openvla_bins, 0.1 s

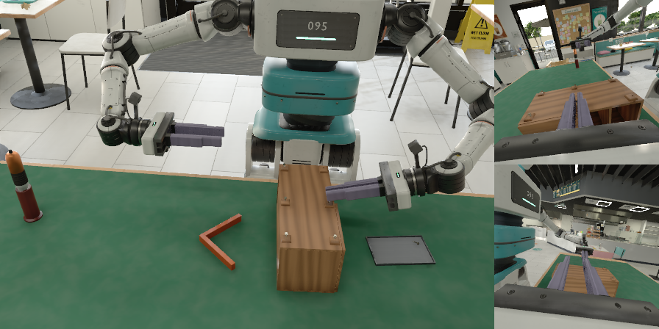R -69 -66 1050, 100 6 -7, -10 57 -82, 34. L 196 67 1033, -96 16 23, 11 -55 83, 6. Base. Camera 813, 1 -82 -57

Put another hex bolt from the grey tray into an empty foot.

128 128 128 128 128 128 67 129 128 128 129 123 135 0 128 128 128
